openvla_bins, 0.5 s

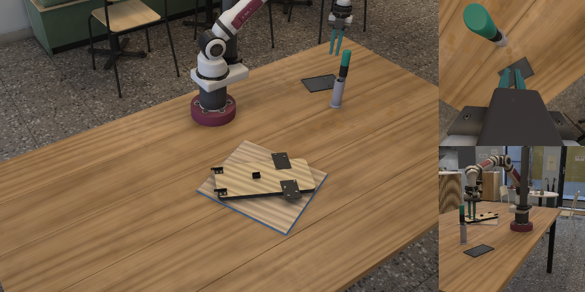R 433 -357 1730, -5 85 53, -95 -21 24, 11. Camera 1045, 0 -76 -65

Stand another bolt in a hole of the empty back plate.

136 174 199 138 143 136 35
